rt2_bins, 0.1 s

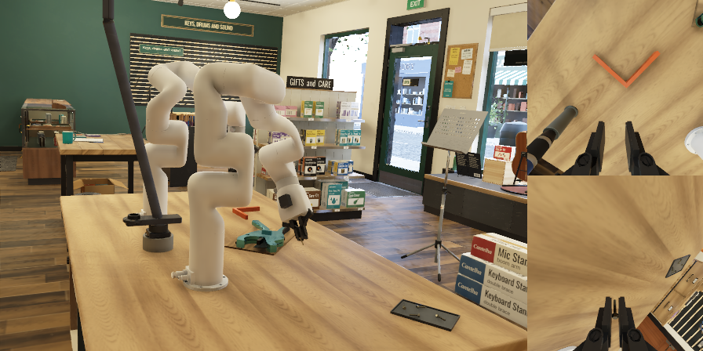R 388 -269 865, 4 -58 -81, 52 -68 51, 8. L 432 431 963, 0 0 -100, -69 -72 0, 26. Camera -349 -1552 1293, 42 89 -17, 91 -41 6

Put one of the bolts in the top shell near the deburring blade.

0 122 144 129 132 140 149 238 128 128 128 128 128 128 180
